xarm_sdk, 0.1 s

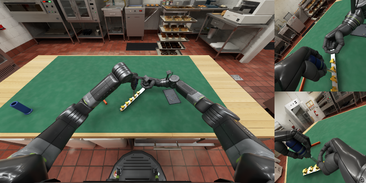R 551 -31 118, -48 82 -31, 86 51 0, 0, tips 18 43 107, 19 51 108, 7 44 67, -10 41 60, -21 40 55. L 527 20 152, 4 -1 -100, -96 26 -4, 21, tips 19 -28 124, 24 -64 125, 6 -65 125, -10 -44 56, -21 -42 51. Base. Head 0 46. Camera 103 -1 592, 65 0 -76, 0 -100 0
right.set_servo_cartesian([551.2, -31.3, 118.2, -179.4, -71.7, 119.8])
right.set_gripper_position(0)
right.move_thumb(18.0, 42.7, 107.2)
right.move_index(19.2, 51.2, 108.2)
right.move_middle(6.7, 43.5, 67.1)
right.move_ring(-9.7, 41.4, 60.2)
right.move_little(-20.9, 39.9, 54.6)
left.set_servo_cartesian([527.2, 20.0, 151.8, -177.8, 0.1, -105.1])
left.set_gripper_position(188)
left.move_thumb(18.5, -28.4, 124.0)
left.move_index(24.1, -64.3, 124.7)
left.move_middle(6.1, -65.0, 124.9)
left.move_ring(-9.9, -43.6, 55.6)
left.move_little(-21.3, -41.6, 51.1)
base.move(0.0, 0.0, 0.0)
head.move(0.0, 45.7)

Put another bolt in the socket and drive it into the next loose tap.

right.set_servo_cartesian([551.5, -31.3, 118.0, -179.4, -71.7, 119.8])
right.move_thumb(19.0, 52.3, 100.7)
right.move_index(21.4, 42.8, 102.7)
right.move_middle(6.6, 43.6, 66.9)
right.move_ring(-9.8, 41.2, 59.4)
right.move_little(-20.7, 39.9, 54.8)
left.set_servo_cartesian([526.1, 20.6, 148.7, -178.4, 0.0, -105.1])
left.set_gripper_position(56)
left.move_thumb(18.9, -61.0, 110.1)
left.move_index(21.2, -49.8, 119.4)
left.move_middle(5.7, -48.4, 117.8)
left.move_ring(-9.9, -43.6, 55.5)
left.move_little(-21.2, -41.6, 51.1)
